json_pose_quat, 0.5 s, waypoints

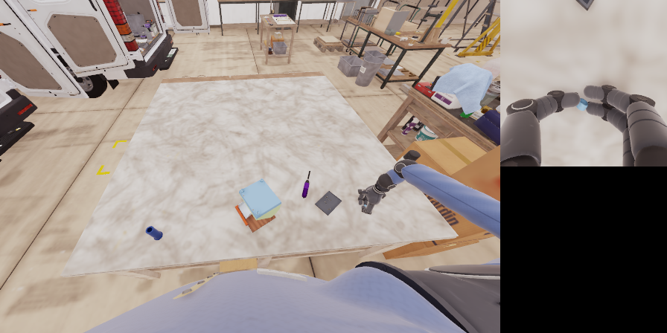R 531 -727 4, -4 -4 -100, 93 -36 -2, 7, tips 0 -17 159, 15 9 158, -15 15 160. Base. Head -4 51. Camera 130 -16 958, 62 -4 -78, -7 -100 -1
{"arm": {"position": [0.531, -0.727, 0.004], "rotation": [0.005, 0.824, 0.567, -0.025], "gripper": 0.007, "thumb": [0.000, -0.017, 0.159], "index": [0.015, 0.009, 0.158], "middle": [-0.015, 0.015, 0.160]}, "base": [0.000, 0.000, 0.000], "head": [-0.066, 0.896]}

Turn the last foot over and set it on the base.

{"arm": {"position": [0.524, -0.575, 0.102], "rotation": [-0.127, 0.734, 0.655, 0.127], "gripper": 0.000, "thumb": [0.000, -0.013, 0.157], "middle": [-0.015, 0.007, 0.157]}}
